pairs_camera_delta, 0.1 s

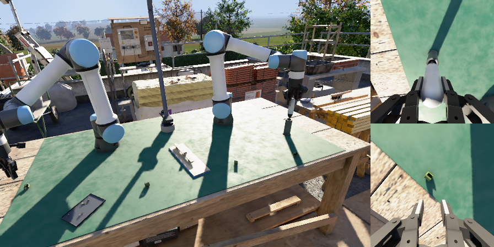R -777 221 923, 5 90 43, 91 13 -39, 31. L 651 -131 1262, 6 91 42, -98 13 -14, 31. Camera 676, -5 -90 -43

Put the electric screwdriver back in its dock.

R: position x=+1 y=+0 z=+0 | L: position x=+0 y=-1 z=+0 rotation rx=-0.1 ry=+0.0 rz=+0.0 grip=-9
